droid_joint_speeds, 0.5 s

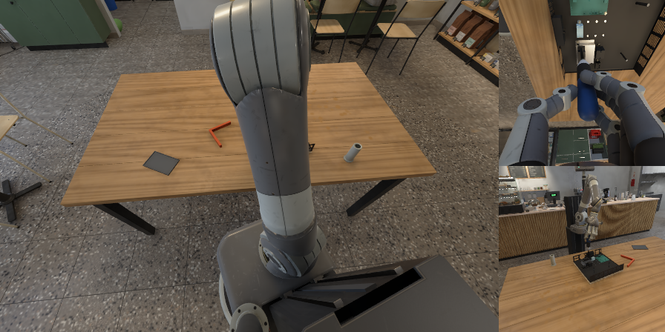R joints -22 20 -51 108 -20 59 -24, 515 -265 246, 0 -34 -94, 97 -24 9, 25, tips 0 -18 176, 30 5 173, 0 31 180, -30 6 174. Torso joints 685. Base. Head -22 57. Camera 5 130 781, 51 -20 -84, -37 -93 0

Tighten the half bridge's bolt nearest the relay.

[0.01, 0.01, 0.01, 0.01, 0.01, -0.02, 0.00, 0.93, 0.000, 0.000, 0.000, 0.000, 0.000, 0.000, 0.000, 0.000, 0.000, 0.000, 0.000, 0.000, 0.000, 0.000, 0.000, 0.000, 0.00, 0.00]
